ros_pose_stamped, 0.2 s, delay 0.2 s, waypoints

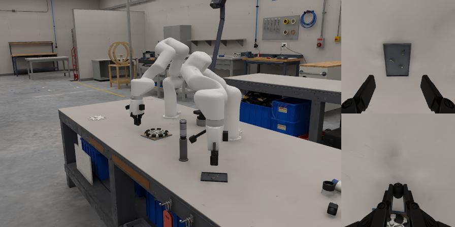R 422 -187 819, 3 0 -100, -95 -30 -3, 20. L 494 676 852, -1 -1 -100, -68 -74 1, 88. Camera 1298 1583 1344, -53 -82 -24, -84 55 -2
right_pose: {position: {x: 0.4216, y: -0.1873, z: 0.8194}, orientation: {x: -0.805, y: 0.593, z: -0.011, w: 0.010}}
right_gripper: {position: 0.0204}
left_pose: {position: {x: 0.4940, y: 0.6758, z: 0.8517}, orientation: {x: 0.932, y: -0.363, z: -0.004, w: 0.005}}
left_gripper: {position: 0.0884}

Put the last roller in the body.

right_pose: {position: {x: 0.4102, y: -0.1562, z: 0.8424}, orientation: {x: -0.797, y: 0.603, z: -0.032, w: 0.026}}
right_gripper: {position: 0.0000}
left_pose: {position: {x: 0.4938, y: 0.6761, z: 0.8521}, orientation: {x: 0.931, y: -0.366, z: -0.004, w: 0.005}}
